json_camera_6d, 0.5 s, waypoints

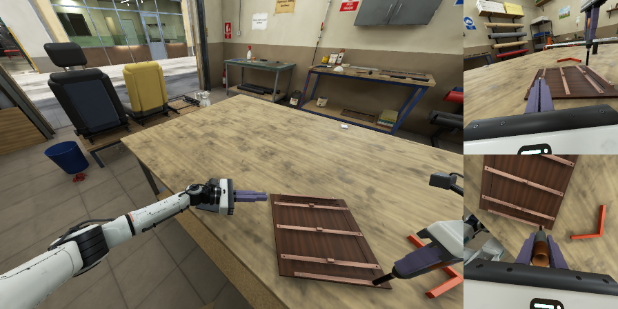R 402 249 344, -1 77 63, 100 -3 4, 30. L 120 161 587, 99 6 11, 5 62 -78, 2. Base. Camera 1334, 0 -78 -62
{"right": {"position": [0.402, 0.249, 0.344], "rotation": [-0.052, -0.634, 0.772, 0.999, -0.028, 0.045], "gripper": 0.030}, "left": {"position": [0.120, 0.161, 0.587], "rotation": [0.112, -0.783, -0.612, 0.050, 0.619, -0.784], "gripper": 0.002}, "base": [0.000, 0.000, 0.000]}

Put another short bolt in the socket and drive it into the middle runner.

{"right": {"position": [0.402, 0.258, 0.351], "rotation": [-0.052, -0.625, 0.779, 0.999, -0.033, 0.040], "gripper": 0.000}, "left": {"position": [0.121, 0.161, 0.586], "rotation": [0.113, -0.783, -0.611, 0.050, 0.619, -0.784], "gripper": 0.000}, "base": [0.000, 0.000, 0.000]}
